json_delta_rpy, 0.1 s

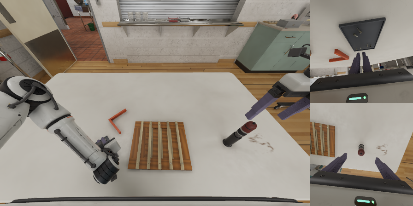R 369 -414 275, 0 0 -100, 0 -100 0, 114. L 367 286 43, 60 51 -62, -65 76 0, 10. Base. Head 0 48. Camera 149 0 590, 67 0 -74, 0 -100 0

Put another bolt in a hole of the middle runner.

{"left": {"grip": 0.12}}
